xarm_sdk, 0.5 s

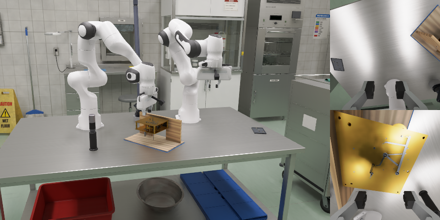R 424 -34 192, 0 -1 -100, 80 -60 0, 58. L 499 341 349, 0 1 -100, -23 -97 -1, 33. Camera 2079 -364 663, -93 25 -26, 25 97 2
right.set_servo_cartesian([424.3, -33.5, 192.1, 179.7, 0.5, 53.0])
right.set_gripper_position(613)
left.set_servo_cartesian([499.5, 340.9, 348.9, -179.6, -0.1, -13.3])
left.set_gripper_position(347)

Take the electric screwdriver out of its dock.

right.set_servo_cartesian([433.1, -110.2, 210.3, 179.9, 0.7, 59.3])
right.set_gripper_position(485)
left.set_servo_cartesian([484.2, 408.1, 306.8, -179.4, -0.2, -5.3])
left.set_gripper_position(104)
